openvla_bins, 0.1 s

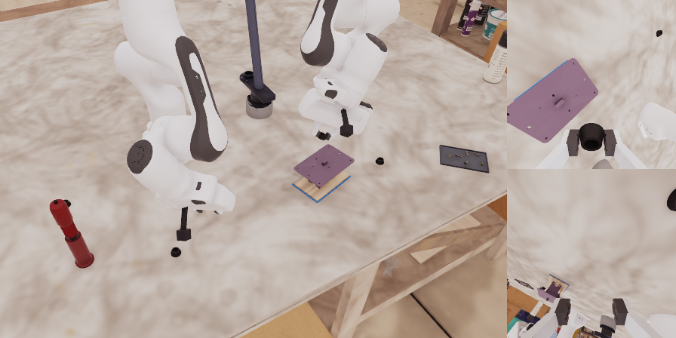R -116 102 1073, 42 46 78, -88 0 47, 46. L 196 -99 1184, -41 79 46, -89 -24 -38, 26. Camera 1705, 0 -72 -70

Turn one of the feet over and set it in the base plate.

118 136 128 121 119 134 148 130 127 134 136 130 118 45
